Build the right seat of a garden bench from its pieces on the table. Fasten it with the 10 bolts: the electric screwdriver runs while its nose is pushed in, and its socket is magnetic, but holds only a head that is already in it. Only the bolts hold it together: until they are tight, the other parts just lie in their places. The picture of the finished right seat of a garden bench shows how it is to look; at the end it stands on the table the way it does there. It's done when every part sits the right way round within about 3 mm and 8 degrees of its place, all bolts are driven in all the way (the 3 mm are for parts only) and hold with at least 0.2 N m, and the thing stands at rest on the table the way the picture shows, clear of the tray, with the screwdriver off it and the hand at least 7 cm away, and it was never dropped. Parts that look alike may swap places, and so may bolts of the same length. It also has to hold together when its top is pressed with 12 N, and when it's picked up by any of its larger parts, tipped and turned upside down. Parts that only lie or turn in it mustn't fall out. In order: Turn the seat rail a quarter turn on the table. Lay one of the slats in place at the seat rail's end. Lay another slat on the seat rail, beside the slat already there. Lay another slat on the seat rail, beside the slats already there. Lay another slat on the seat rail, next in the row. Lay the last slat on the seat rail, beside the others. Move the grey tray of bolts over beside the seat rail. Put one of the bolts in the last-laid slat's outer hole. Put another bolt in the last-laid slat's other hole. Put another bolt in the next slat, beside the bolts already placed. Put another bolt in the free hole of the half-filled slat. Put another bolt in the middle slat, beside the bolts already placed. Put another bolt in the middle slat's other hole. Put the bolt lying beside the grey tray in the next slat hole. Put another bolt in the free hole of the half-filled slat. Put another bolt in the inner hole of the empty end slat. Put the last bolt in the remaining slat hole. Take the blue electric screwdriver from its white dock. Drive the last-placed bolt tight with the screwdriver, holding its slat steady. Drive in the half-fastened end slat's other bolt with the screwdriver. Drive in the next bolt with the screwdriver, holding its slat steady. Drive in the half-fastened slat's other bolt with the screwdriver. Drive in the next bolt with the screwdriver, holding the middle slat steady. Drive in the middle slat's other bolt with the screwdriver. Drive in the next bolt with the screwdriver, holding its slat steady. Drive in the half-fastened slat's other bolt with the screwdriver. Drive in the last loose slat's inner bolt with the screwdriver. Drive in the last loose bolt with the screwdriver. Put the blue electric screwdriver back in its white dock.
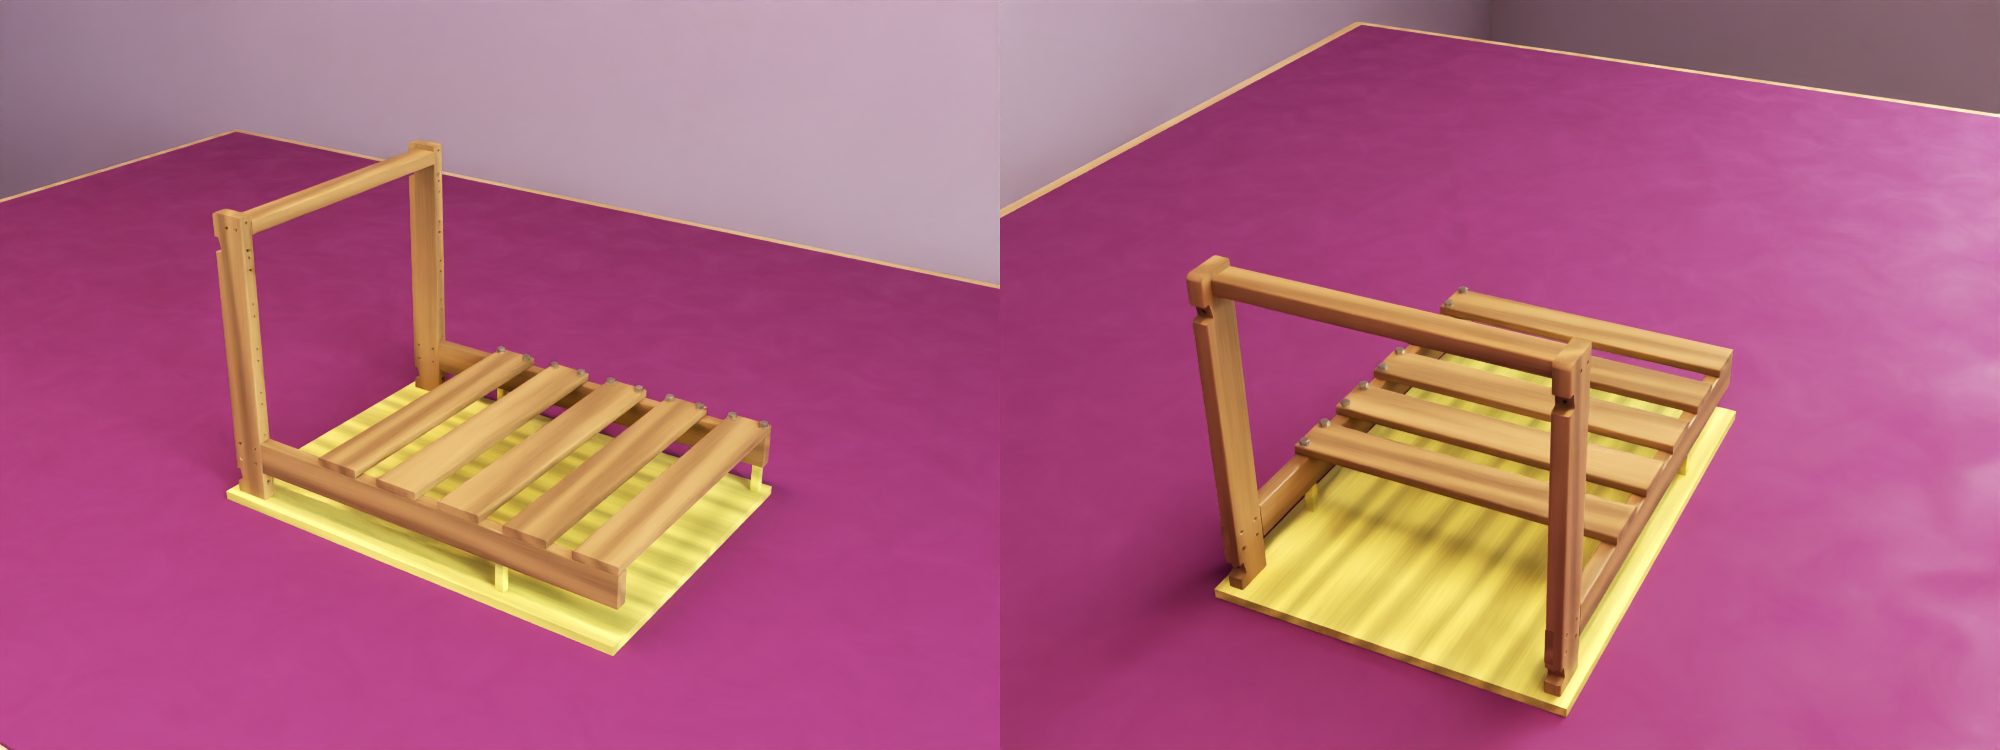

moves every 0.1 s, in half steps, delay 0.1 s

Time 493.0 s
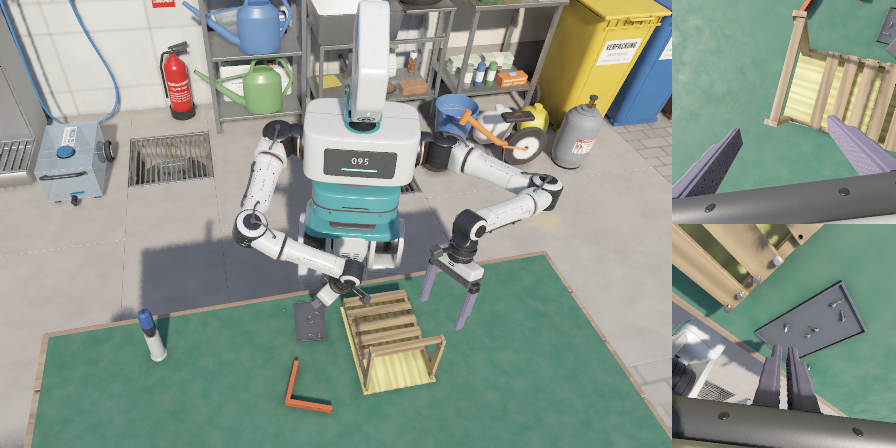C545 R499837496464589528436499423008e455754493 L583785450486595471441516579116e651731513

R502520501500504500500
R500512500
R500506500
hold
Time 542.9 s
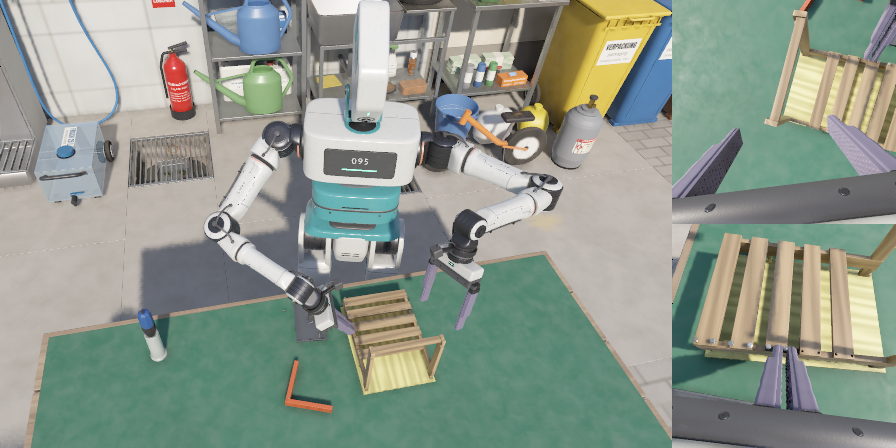C545 R526838470555583508515500401006e431774512 L583785450486595471441516579116e651731513

hold
hold
hold
hold
hold
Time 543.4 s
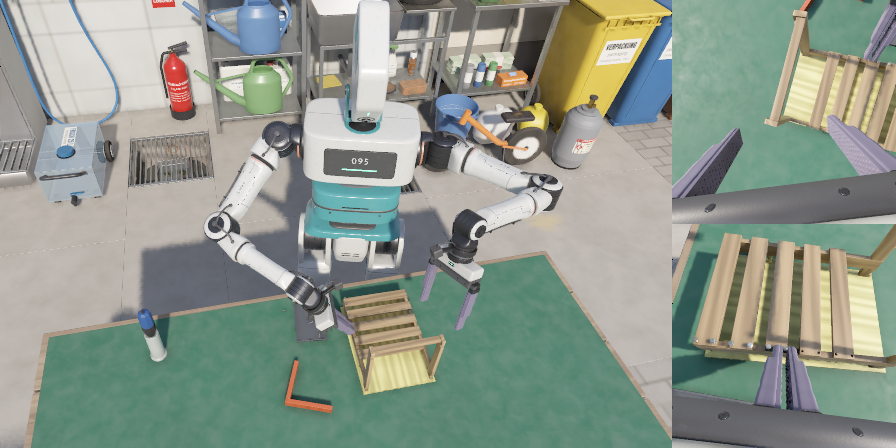C545 R526838470555583508515500401006e431774512 L583785450486595471441516579116e651731513

hold
hold
hold
hold
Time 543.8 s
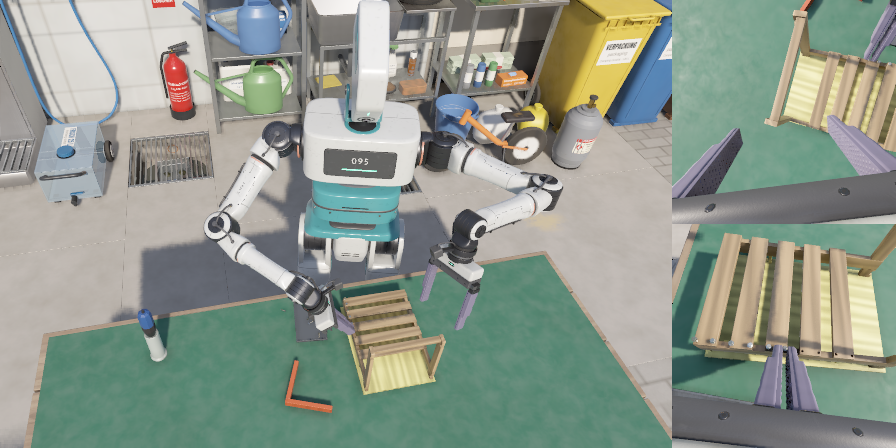C545 R526838470555583508515500401006e431774512 L583785450486595471441516579116e651731513

hold
hold
hold
hold
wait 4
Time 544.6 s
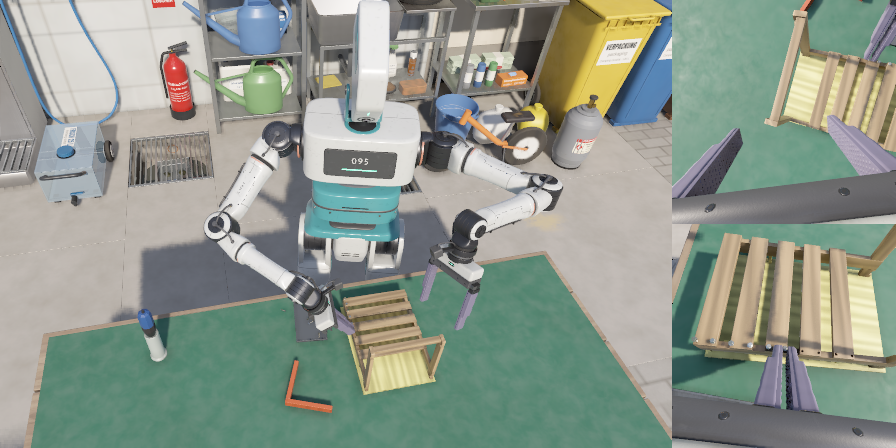C545 R526838470555583508515500401006e431774512 L583785450486595471441516579116e651731513

hold
hold
hold
hold
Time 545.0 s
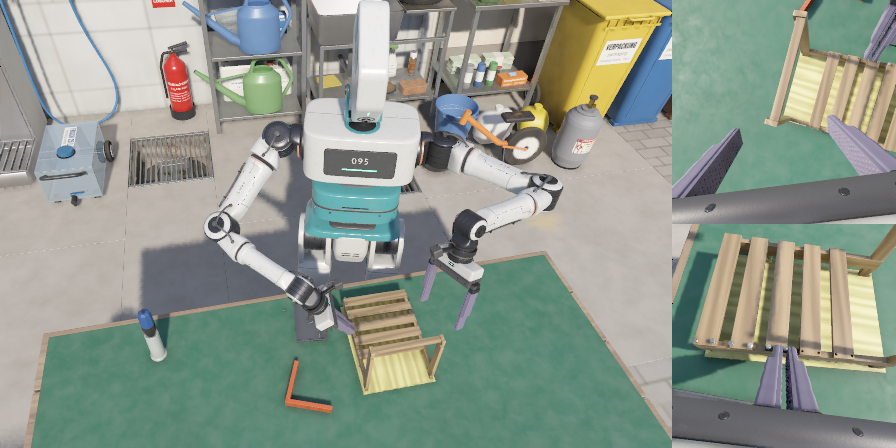C545 R526838470555583508515500401006e431774512 L583785450486595471441516579116e651731513

hold
hold
hold
hold
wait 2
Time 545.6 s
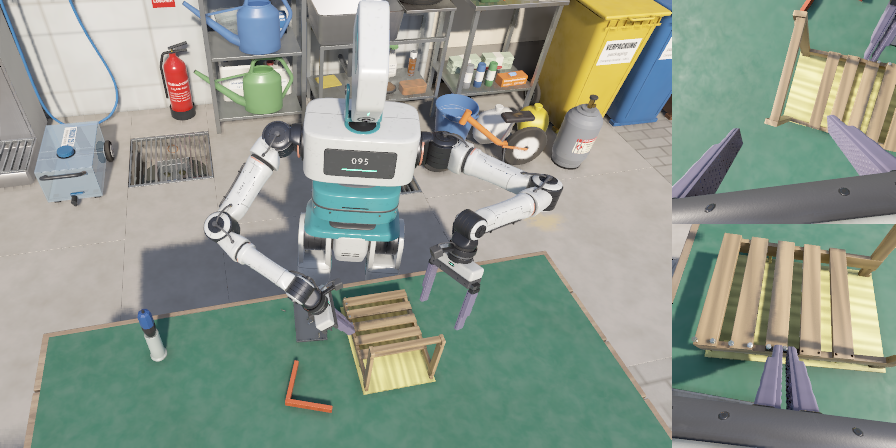C545 R526838470555583508515500401006e431774512 L583785450486595471441516579116e651731513

hold
hold
hold
hold
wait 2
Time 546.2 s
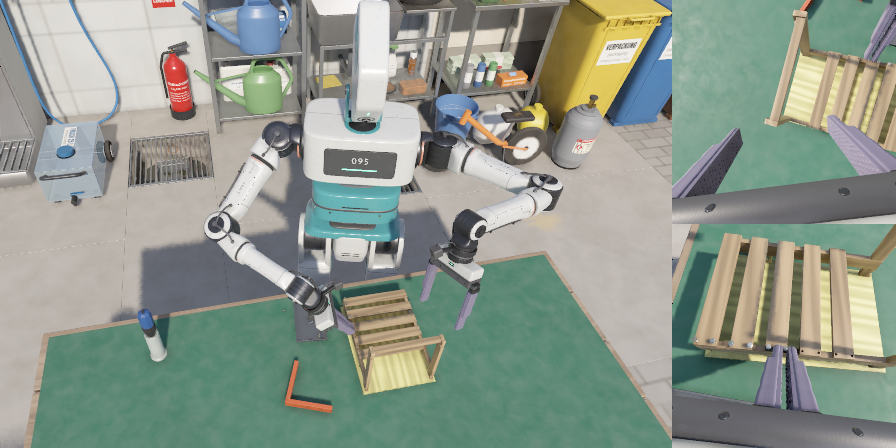C545 R526838470555583508515500401006e431774512 L583785450486595471441516579116e651731513

hold
hold
hold
hold
hold
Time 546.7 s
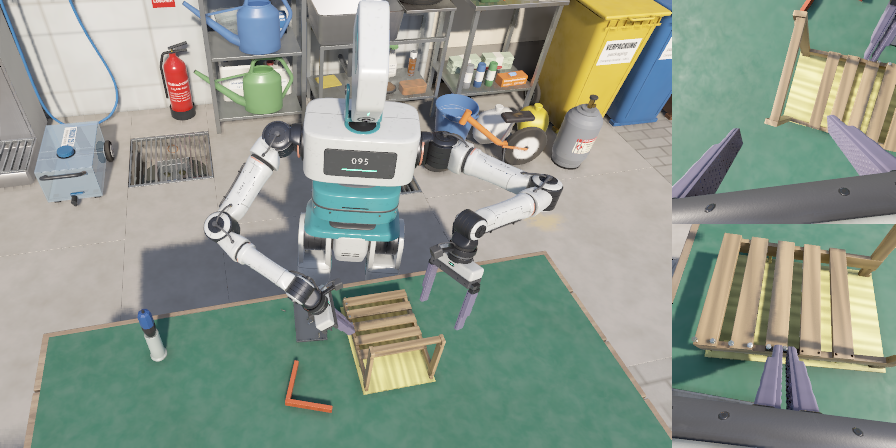C545 R526838470555583508515500401006e431774512 L583785450486595471441516579116e651731513

hold
hold
hold
hold
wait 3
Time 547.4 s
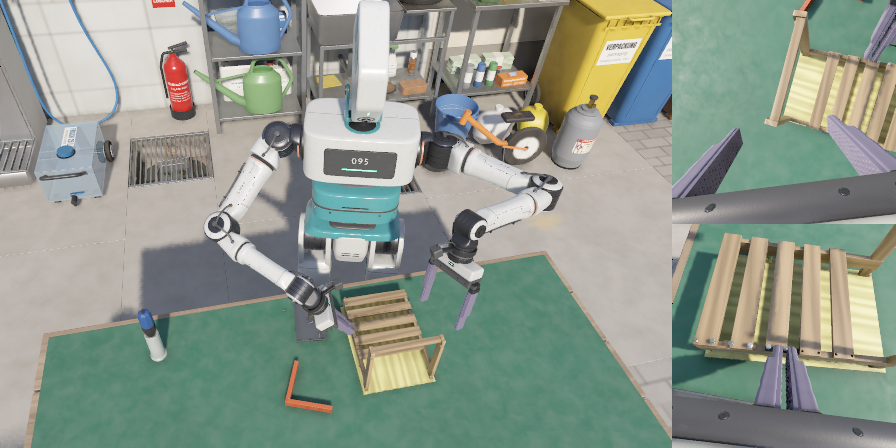C545 R526838470555583508515500401006e431774512 L583785450486595471441516579116e651731513

hold
hold
hold
hold
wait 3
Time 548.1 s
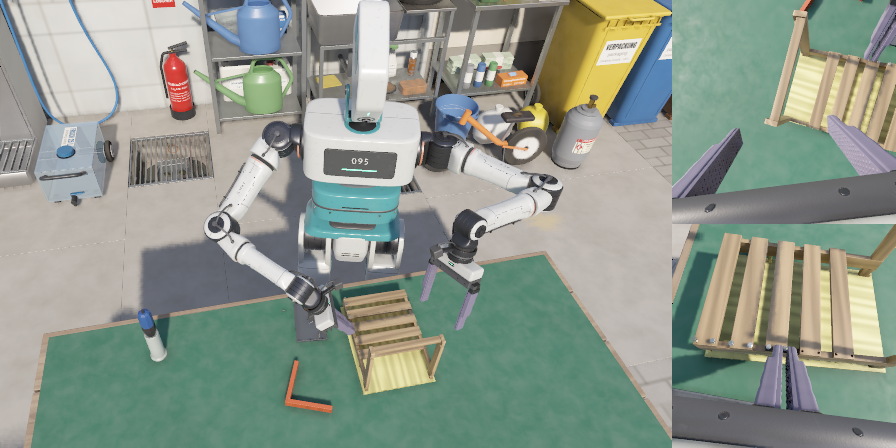C545 R526838470555583508515500401006e431774512 L583785450486595471441516579116e651731513

hold
hold
hold
hold
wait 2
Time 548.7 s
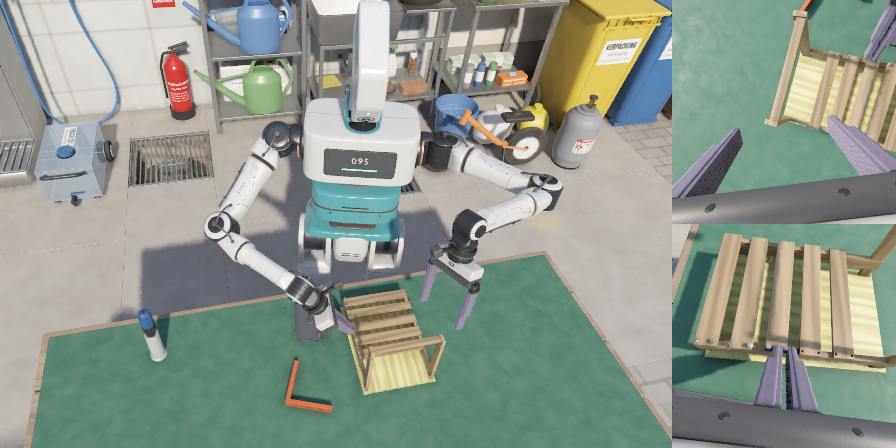C545 R526838470555583508515500401006e431774512 L583785450486595471441516579116e651731513

hold
hold
hold
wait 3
R499498502500500500514
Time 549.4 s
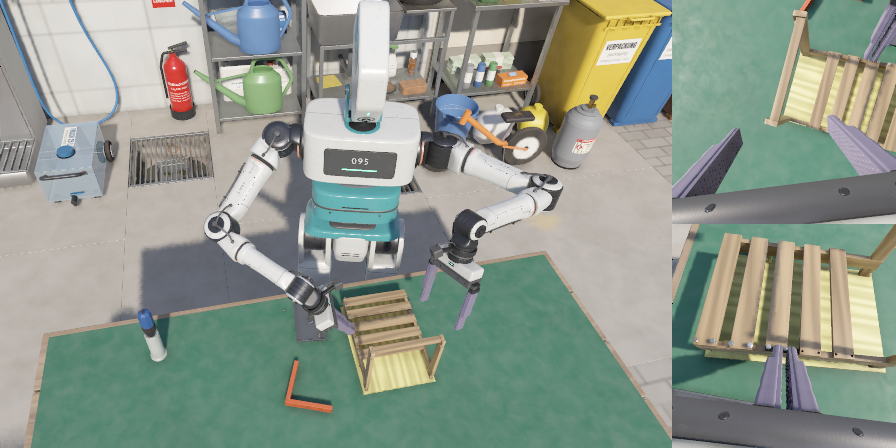C545 R526838470555583508515500401006e431774512 L583785450486595471441516579116e651731513

R499498502500500500505
hold
hold
hold
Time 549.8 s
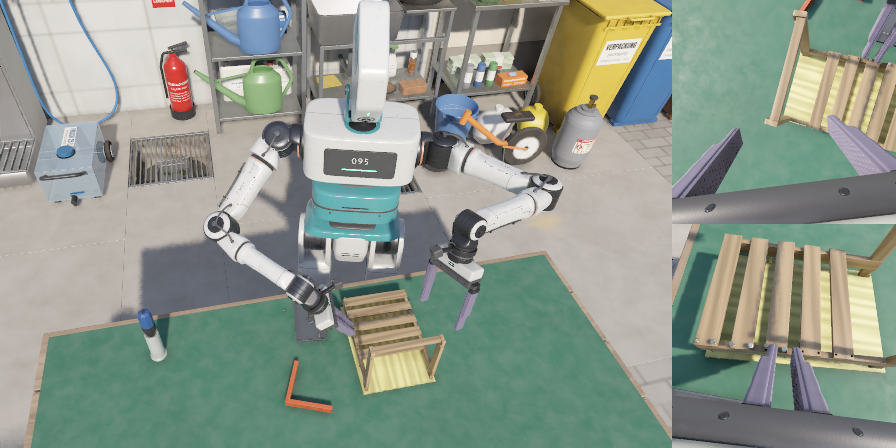C545 R526837470556583508514500401011e431773512 L583785450486595471441516579116e651731513

hold
hold
hold
hold
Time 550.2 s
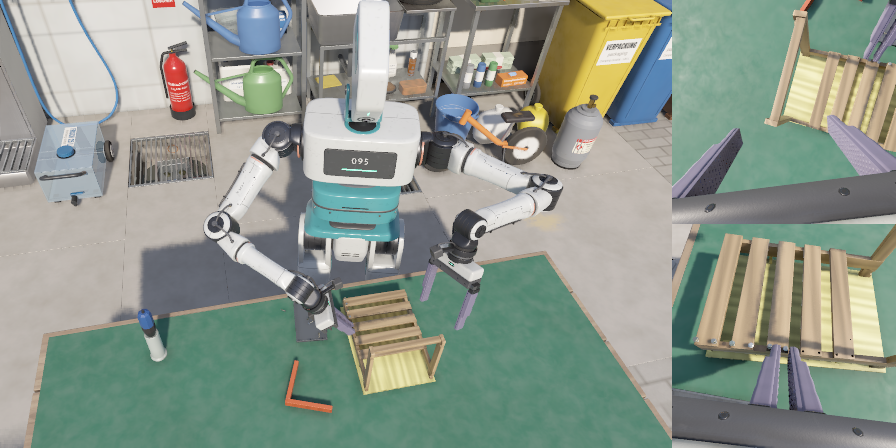C545 R526837470555583508515500401011e431773512 L583785450486595471441516579116e651731513

R500494500
R498490499
R496480501501502503500
R492472504502502505500
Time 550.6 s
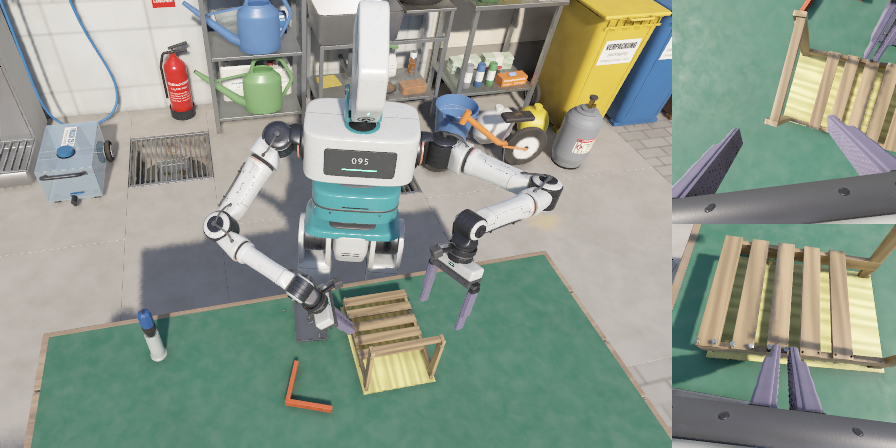C545 R526836470555583508515500401011e431773512 L583785450486595471441516579116e651731513

R477464511505506515500
R459460519510510525500
R438464531514514537500
R421472542516520544500
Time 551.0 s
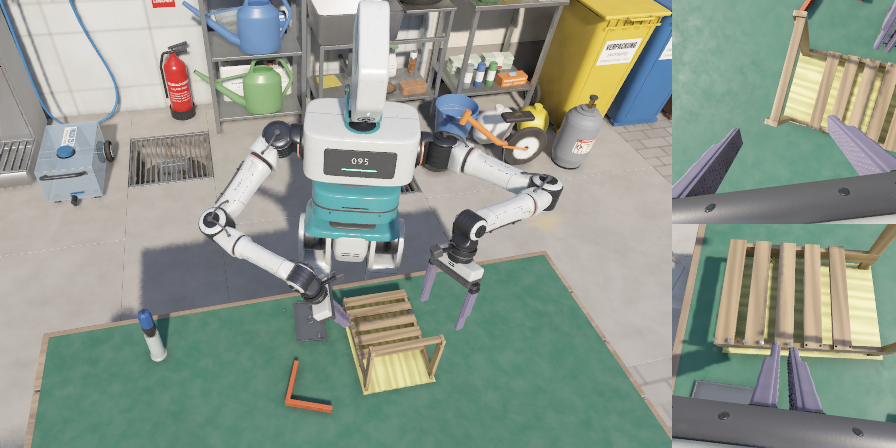C545 R520828473546588509509506401011e429767510 L583785450486595471441516579116e651731513

R411484544514522550500
R410494544512522553500
R412508543512524553500
R412520543508526554500
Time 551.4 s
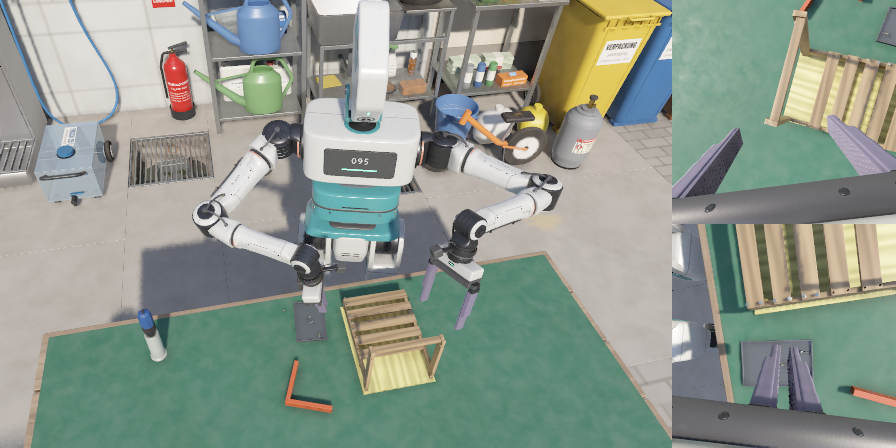C545 R502824482514598514488515402011e426759507 L583785450486595471441516579116e651731513

R412532543504524555500
R414542543502522554500e517500489
R424548540500520547500e517496487
R435552532497516537500
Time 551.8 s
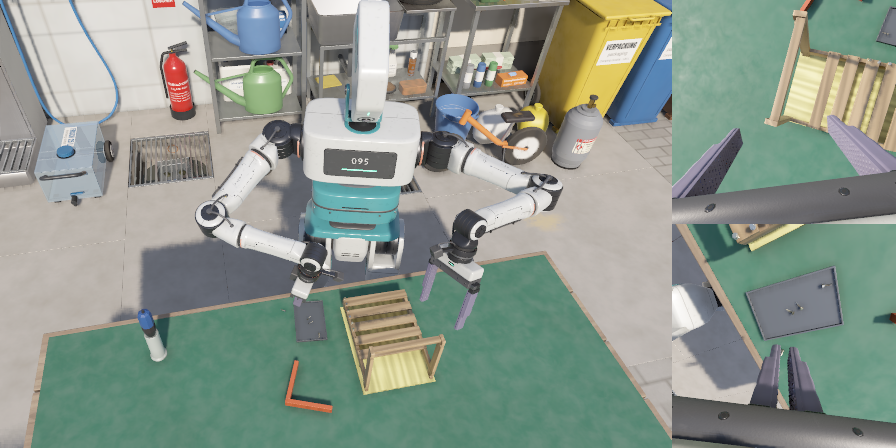C545 R483830492477596518464509407011e429757505 L583785450486595471441516579116e651731513

R455550524497510526500
R476542515499506515500
R491530507500504506500
R499518502
